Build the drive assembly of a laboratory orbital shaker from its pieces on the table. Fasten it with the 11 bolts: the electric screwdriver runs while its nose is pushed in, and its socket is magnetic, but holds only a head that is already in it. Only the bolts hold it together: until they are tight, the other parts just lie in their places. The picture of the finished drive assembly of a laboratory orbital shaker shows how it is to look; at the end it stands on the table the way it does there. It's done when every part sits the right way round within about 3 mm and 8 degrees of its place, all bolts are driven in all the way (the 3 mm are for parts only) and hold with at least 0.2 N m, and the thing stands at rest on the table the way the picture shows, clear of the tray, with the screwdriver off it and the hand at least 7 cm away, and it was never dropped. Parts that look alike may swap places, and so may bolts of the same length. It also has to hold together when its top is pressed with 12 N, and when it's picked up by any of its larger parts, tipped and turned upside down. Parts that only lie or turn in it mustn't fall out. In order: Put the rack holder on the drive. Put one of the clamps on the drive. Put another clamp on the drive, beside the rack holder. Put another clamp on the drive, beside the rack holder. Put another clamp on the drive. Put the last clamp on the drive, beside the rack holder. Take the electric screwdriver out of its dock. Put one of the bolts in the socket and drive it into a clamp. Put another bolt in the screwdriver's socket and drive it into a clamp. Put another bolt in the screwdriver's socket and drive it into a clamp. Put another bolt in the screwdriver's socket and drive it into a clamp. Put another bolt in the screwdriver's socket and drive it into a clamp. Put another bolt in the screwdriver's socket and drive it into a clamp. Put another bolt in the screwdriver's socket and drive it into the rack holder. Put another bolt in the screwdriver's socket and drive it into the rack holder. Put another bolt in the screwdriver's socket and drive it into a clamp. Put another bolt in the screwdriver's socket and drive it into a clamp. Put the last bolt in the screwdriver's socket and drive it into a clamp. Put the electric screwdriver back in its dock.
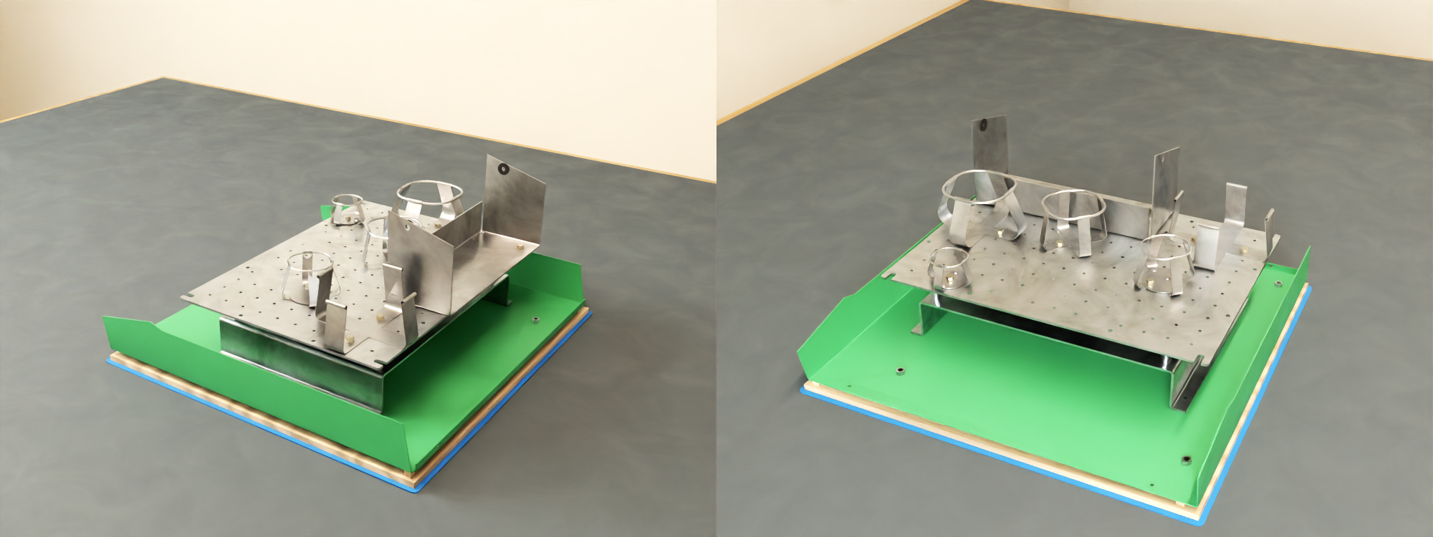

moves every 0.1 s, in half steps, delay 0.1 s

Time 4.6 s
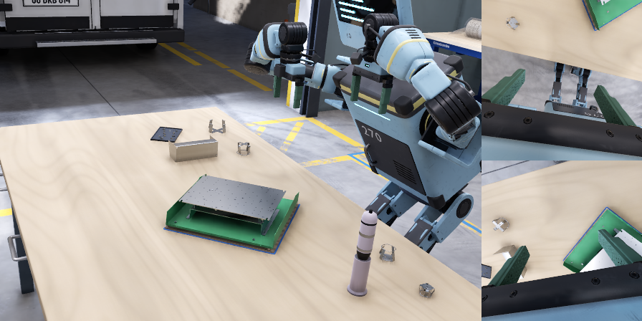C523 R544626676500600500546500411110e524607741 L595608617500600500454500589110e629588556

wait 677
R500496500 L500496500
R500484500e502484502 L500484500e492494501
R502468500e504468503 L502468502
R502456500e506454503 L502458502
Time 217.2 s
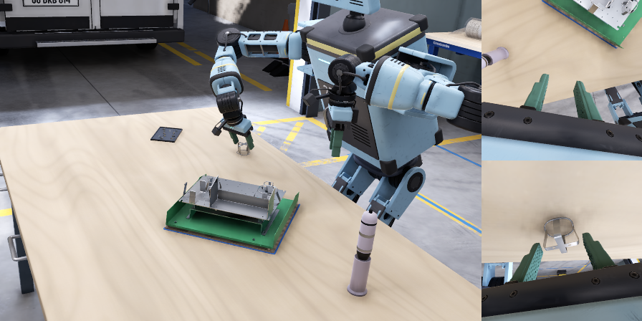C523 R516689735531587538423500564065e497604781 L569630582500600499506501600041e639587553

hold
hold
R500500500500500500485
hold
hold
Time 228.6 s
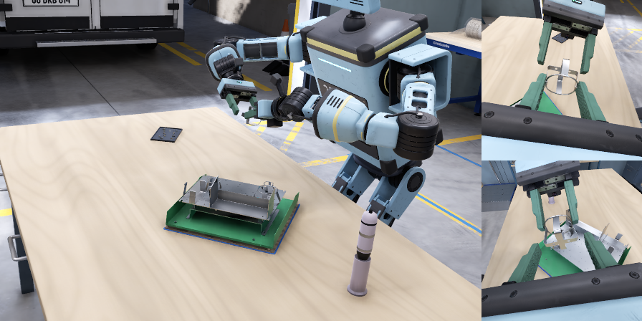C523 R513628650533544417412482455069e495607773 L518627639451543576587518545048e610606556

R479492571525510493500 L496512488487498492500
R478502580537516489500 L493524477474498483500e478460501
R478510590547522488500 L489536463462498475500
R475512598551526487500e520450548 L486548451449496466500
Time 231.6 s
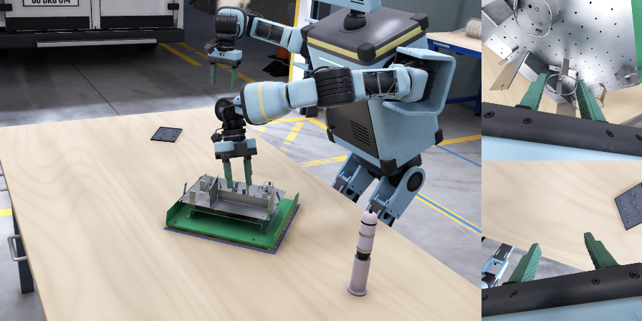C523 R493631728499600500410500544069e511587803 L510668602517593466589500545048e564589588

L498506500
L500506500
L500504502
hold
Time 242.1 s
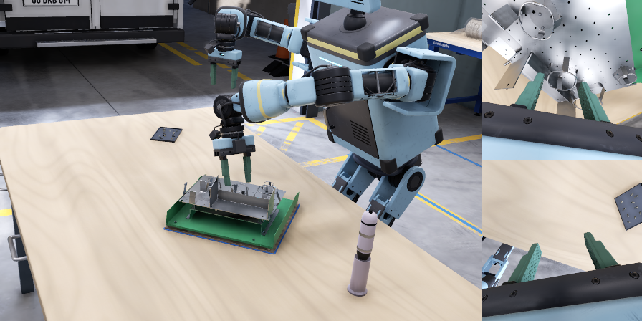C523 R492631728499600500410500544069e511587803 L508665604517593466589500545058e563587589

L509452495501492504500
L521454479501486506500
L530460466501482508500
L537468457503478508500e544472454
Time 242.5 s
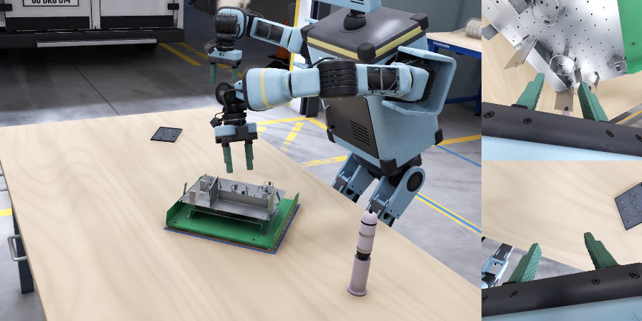C523 R492631729500600499410500544069e511587803 L511655602516593468586503551054e569581583

Re500500500 L546474450503474508500
R500500500 L555480442503470510500
L560476436502464514500
L574488432504462512500
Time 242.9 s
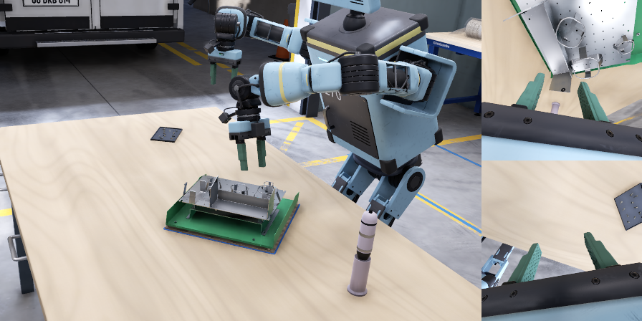C523 R492630729499600499410500544069e511587803 L521649590515595473573508568054e583576571

L571480428504460514500
L569482424504460514500
L567480425504460514500
L569478426504460512500
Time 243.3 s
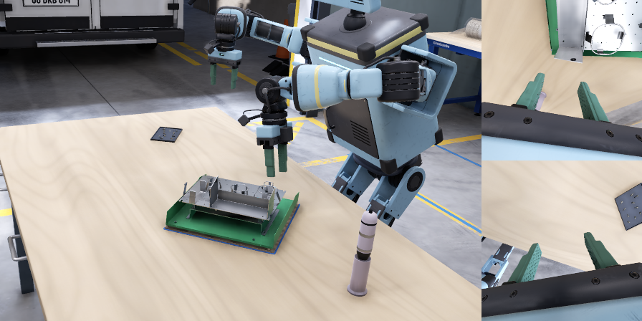C523 R492631728500600499410500544069e511587803 L537645574511597480548512587054e605577559

L567478427503460510500e594502476
L561482427505458509500
L561480427505458509500
L569478428507460507500
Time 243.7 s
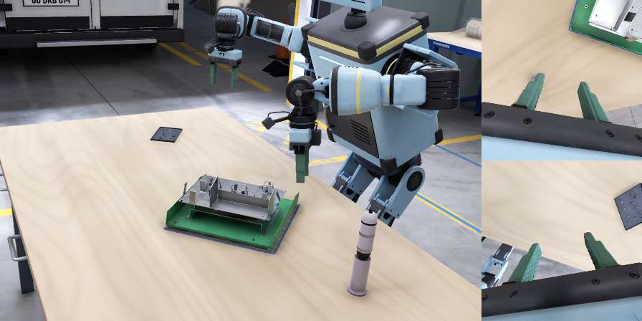C523 R493631728499600500410500544069e511586803 L551641558508599487518512598054e624578555

L571472426507460507500
L571474424505458507500
L565480427505460507500
L563484429505462507500
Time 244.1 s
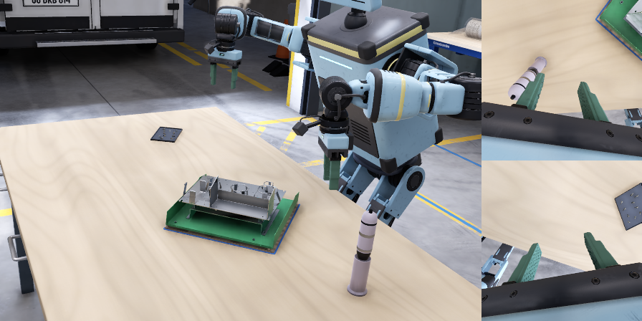C523 R493631728500600500410500544069e511586803 L566635542505600493487507599054e641582554

L556488438505466505500
L548492451504472503500
L537502461504478503500
L534514465503480504500
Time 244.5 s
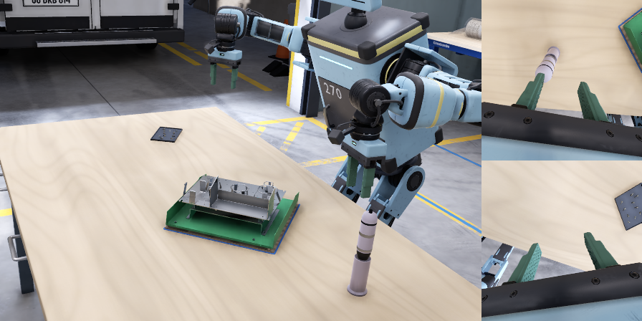C523 R493631728499600500410500544069e511586803 L577633530502600499464502593054e649586555

L527520472502484502500
L516516482502490500500
L507510491500494500500
hold
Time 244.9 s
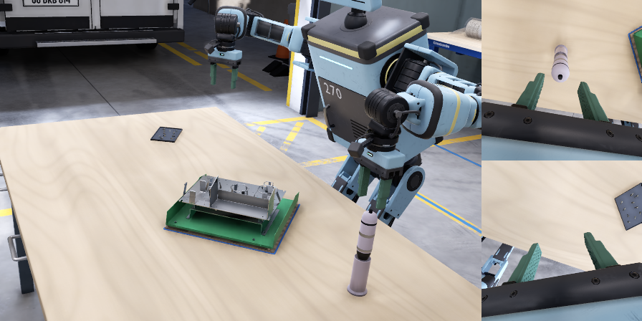C523 R493631728499600500410500544069e511586803 L582636524501600501454500589054e652587556

hold
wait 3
L500502500
L502506500
L502516502
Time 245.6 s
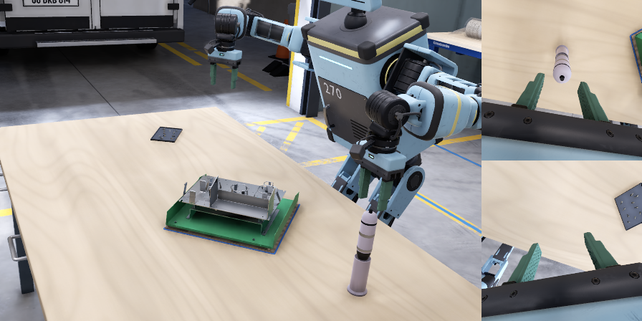C523 R492631728499600500410500544069e511586803 L582637524501600500454500589054e652587556

L500526502
L499534504
L499538504
L498542502
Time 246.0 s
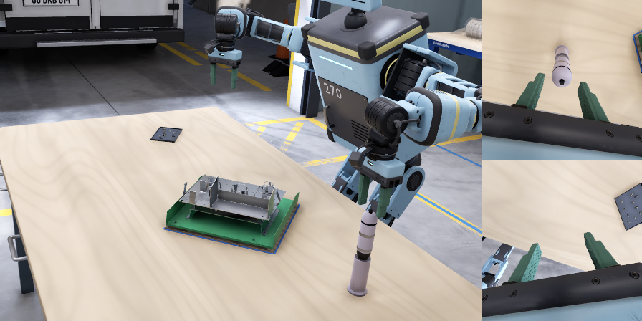C523 R492631728500600500410500544069e511586803 L582643525501600500454500589054e652589556

L498548500
L498552500
L500550500
L502538500
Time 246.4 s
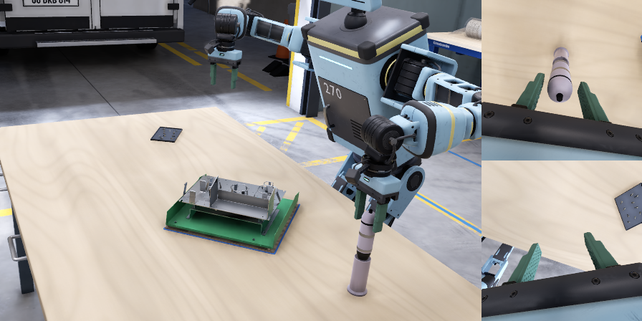C523 R492631728499600500410500544069e511586803 L582653525501600500454500589054e652591555

L502524500
L500514500
L500506500
hold
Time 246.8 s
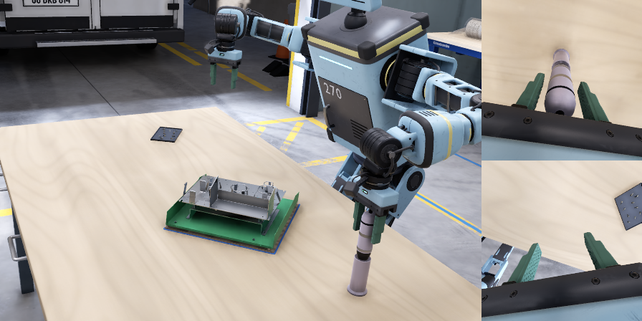C523 R492631728499600500410500544069e511586803 L582658525501600500454500589054e651591555

L500500500500500500460
L500500500500500500460
L500500500500500500460
L500500500500500500460
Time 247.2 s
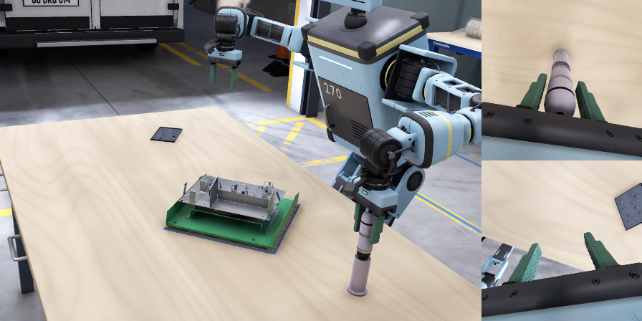C523 R492631728499600500410500544069e511586803 L582658525501600500454501589036e651591555

hold
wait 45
L498498502
L498490502
L498478500
